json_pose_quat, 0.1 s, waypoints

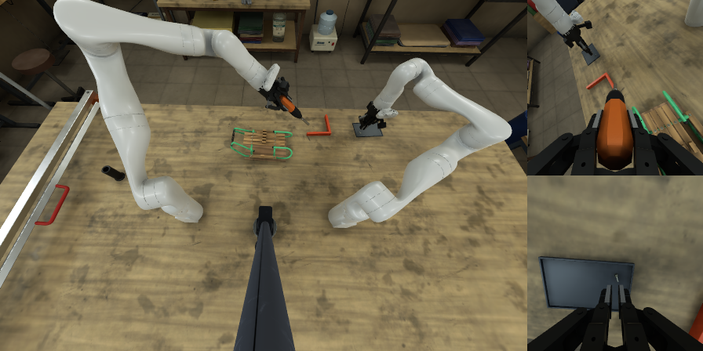R 541 -515 52, 0 1 -100, -16 99 1, 9. L 479 -70 252, 2 -69 -73, -84 39 -38, 33. Camera -101 2 803, 41 1 -91, 3 -100 0
{"right": {"position": [0.541, -0.515, 0.052], "rotation": [0.001, -0.078, 0.997, 0.003], "gripper": 0.009}, "left": {"position": [0.479, -0.070, 0.252], "rotation": [0.170, 0.446, -0.815, 0.329], "gripper": 0.033}}

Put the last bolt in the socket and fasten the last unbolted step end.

{"right": {"position": [0.540, -0.512, 0.044], "rotation": [0.001, -0.109, 0.994, 0.003]}, "left": {"position": [0.479, -0.070, 0.253], "rotation": [0.168, 0.449, -0.816, 0.324], "gripper": 0.023}}
